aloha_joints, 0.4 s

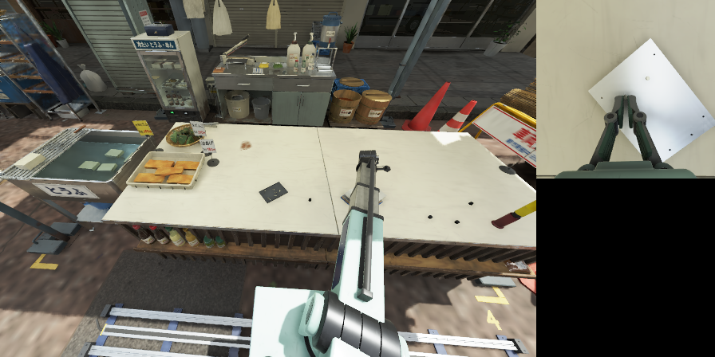R joints 22 84 119 141 -20 -75 72, 718 -351 68, 2 -36 -93, -100 1 -2, 6. Torso joints 630. Base. Head 3 48. Camera 33 175 858, 67 4 -75, 6 -100 0
[0.384, 1.459, 0.119, 0.141, -0.349, -1.312, 1.262, 0.06, 0.630, 0.000, 0.000, 0.000, 0.058, 0.842]

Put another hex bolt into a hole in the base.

[0.384, 1.451, 0.119, 0.142, -0.350, -1.304, 1.265, 0.07, 0.630, 0.000, 0.000, 0.000, 0.058, 0.842]
